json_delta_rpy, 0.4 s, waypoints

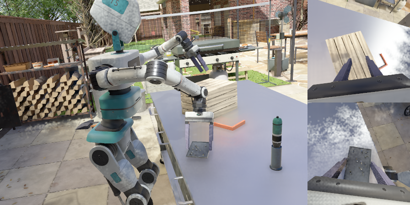R 486 -229 806, -4 -42 -91, -100 10 0, 96. L 491 371 1060, 49 9 -87, 57 -78 25, 55. Base. Camera 593 -1331 1380, -25 92 -29, 97 23 -11

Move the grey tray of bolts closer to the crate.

{"right": {"position": {"x": -0.1, "y": 1.5, "z": -20.8}, "rotation": {"roll": 0.0, "pitch": 0.0, "yaw": 0.1}, "grip": 0.67}, "left": {"position": {"x": -0.5, "y": 0.3, "z": 0.2}}}
